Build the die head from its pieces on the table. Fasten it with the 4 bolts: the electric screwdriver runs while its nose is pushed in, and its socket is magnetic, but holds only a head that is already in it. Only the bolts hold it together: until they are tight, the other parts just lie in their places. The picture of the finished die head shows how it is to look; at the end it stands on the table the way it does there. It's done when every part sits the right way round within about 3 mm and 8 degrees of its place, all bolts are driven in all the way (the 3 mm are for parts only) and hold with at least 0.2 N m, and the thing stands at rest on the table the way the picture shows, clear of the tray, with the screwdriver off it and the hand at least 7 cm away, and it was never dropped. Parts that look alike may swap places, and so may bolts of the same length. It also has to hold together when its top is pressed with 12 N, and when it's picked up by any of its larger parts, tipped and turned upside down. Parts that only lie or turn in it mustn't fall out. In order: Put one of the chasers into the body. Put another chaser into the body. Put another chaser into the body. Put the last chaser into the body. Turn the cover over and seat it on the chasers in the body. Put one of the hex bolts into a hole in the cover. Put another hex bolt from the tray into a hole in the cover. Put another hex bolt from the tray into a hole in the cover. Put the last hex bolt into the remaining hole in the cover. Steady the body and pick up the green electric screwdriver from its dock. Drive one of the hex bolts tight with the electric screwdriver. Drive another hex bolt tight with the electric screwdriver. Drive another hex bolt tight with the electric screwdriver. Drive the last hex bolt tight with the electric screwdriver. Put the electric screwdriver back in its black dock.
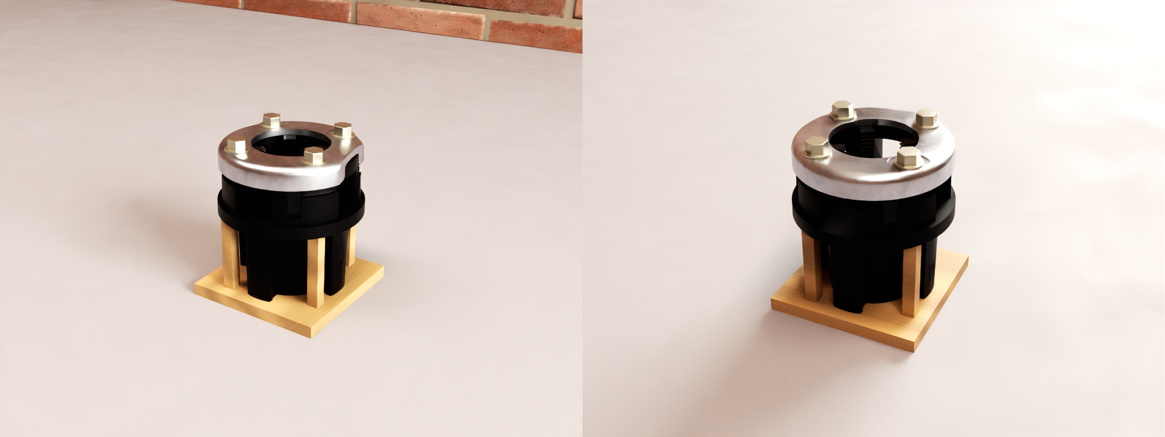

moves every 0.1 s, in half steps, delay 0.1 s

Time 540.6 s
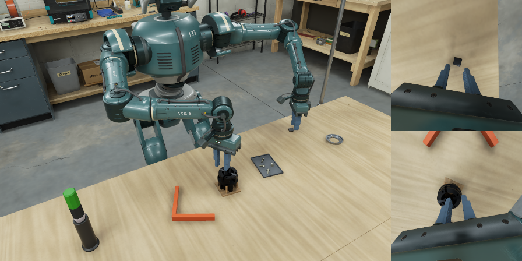C534 R515660432500600500416501555024e441602438 L601678513499600500503500600032e598595583

hold
hold
hold
hold
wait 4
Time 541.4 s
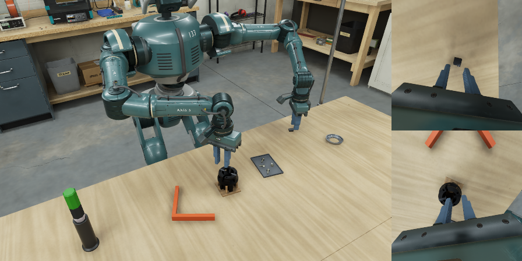C534 R516658432500600500416501555024e441599437 L601678513499600500503500600032e598595583

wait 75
L498502501
L498506501
L500510500
L500512500
L499510498
